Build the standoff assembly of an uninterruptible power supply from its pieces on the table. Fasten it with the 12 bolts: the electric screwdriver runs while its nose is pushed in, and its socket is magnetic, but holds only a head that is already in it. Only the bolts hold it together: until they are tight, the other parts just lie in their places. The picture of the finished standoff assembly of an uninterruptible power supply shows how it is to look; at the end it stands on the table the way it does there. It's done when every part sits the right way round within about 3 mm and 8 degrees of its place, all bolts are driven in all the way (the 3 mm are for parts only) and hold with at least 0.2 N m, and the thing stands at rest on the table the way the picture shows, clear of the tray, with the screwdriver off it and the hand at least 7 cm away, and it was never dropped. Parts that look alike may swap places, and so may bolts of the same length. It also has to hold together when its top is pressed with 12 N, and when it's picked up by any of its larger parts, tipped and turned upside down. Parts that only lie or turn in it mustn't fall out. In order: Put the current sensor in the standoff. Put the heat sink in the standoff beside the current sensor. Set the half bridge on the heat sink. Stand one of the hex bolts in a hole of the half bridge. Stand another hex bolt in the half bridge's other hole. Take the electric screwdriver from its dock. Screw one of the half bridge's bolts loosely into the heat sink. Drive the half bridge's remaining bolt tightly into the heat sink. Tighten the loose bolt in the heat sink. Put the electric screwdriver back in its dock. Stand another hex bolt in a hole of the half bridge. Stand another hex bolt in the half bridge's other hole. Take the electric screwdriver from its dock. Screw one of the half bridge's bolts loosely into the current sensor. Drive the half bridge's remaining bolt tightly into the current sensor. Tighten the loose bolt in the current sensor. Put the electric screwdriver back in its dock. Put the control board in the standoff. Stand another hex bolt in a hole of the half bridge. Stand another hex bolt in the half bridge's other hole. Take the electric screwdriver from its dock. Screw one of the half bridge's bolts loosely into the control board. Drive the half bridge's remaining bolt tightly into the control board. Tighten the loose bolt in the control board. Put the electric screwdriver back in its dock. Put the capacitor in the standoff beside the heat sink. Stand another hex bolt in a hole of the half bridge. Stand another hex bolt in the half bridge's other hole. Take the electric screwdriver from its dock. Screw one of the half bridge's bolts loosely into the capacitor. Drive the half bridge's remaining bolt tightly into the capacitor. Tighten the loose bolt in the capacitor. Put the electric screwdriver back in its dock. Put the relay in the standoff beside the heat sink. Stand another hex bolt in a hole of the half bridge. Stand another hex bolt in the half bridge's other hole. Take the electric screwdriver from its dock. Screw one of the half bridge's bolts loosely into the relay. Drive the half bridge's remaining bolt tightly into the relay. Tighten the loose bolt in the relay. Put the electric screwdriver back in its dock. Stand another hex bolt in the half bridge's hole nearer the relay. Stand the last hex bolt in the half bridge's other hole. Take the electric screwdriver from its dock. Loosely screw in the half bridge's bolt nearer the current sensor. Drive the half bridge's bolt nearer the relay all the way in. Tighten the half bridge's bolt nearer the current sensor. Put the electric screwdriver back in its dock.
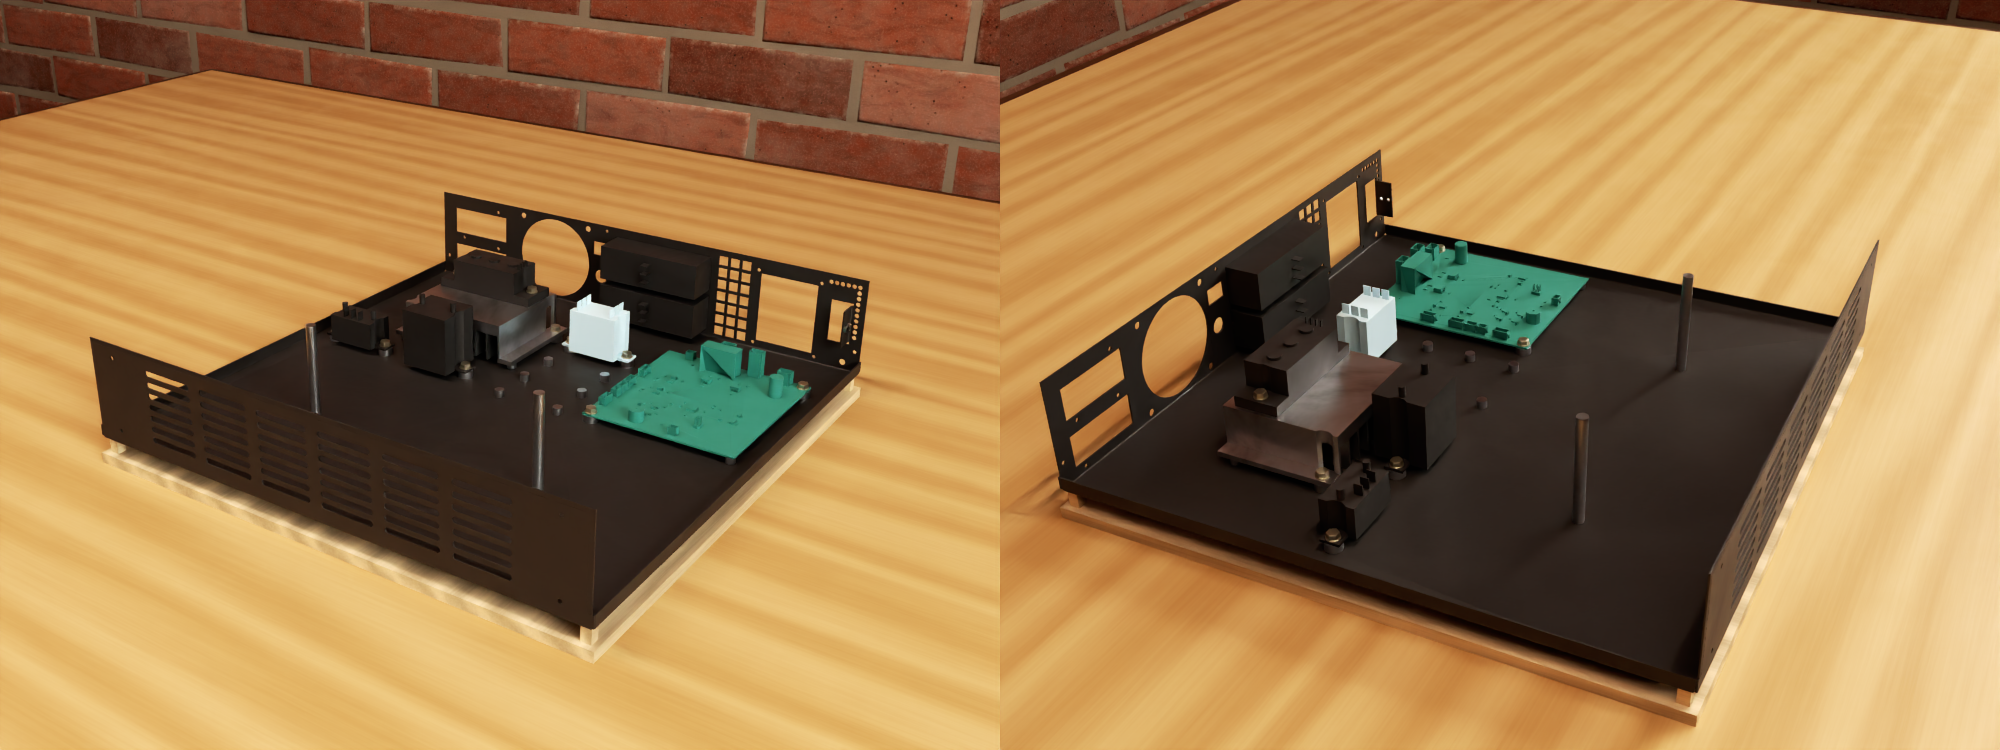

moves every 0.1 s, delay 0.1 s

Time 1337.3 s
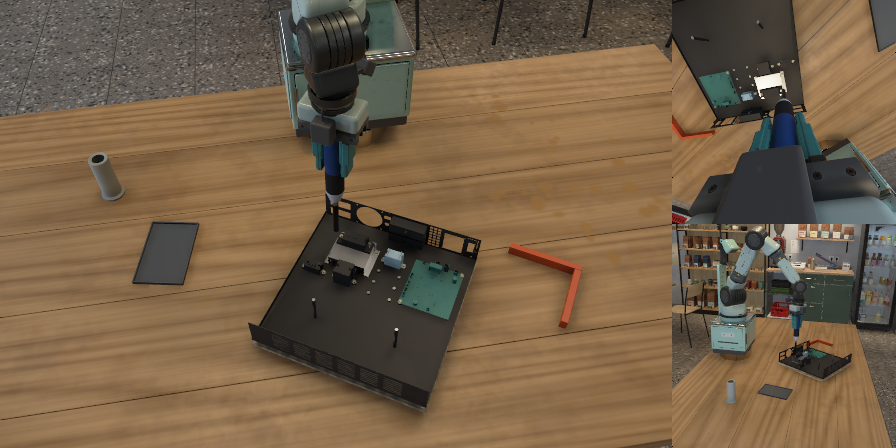C550 R497664422500600501408500540032e478547475

R503503500
R503503501
R503503501
R502502500
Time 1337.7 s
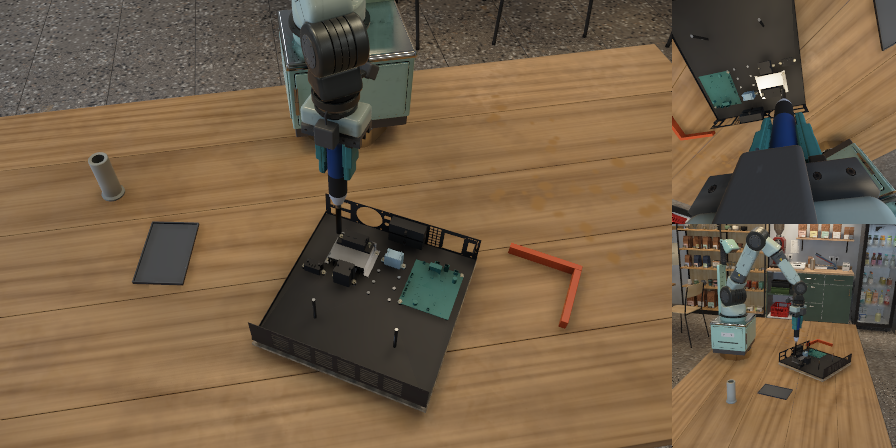C550 R499666422500600501408500540032e478547473

R501502499
hold
R501501500
hold
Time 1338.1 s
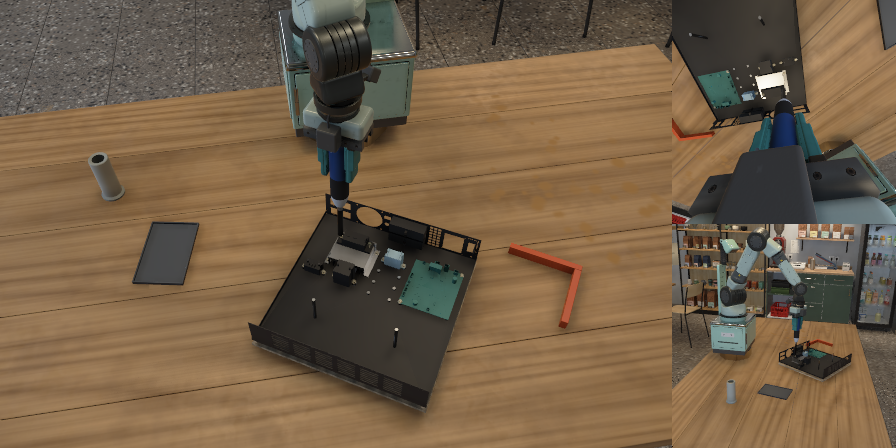C550 R499667422500600501408499540032e478548472

R501500500
R501500499
R500501500
hold
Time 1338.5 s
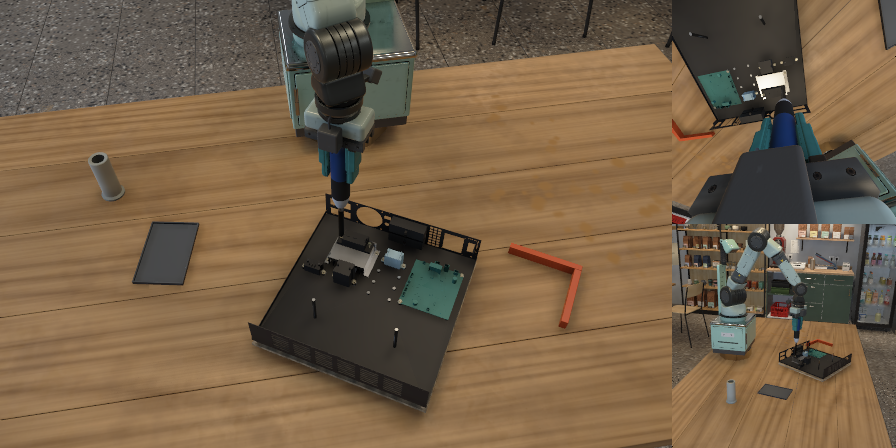C550 R500668422500600501408499540032e479548472

R500499500
hold
hold
hold
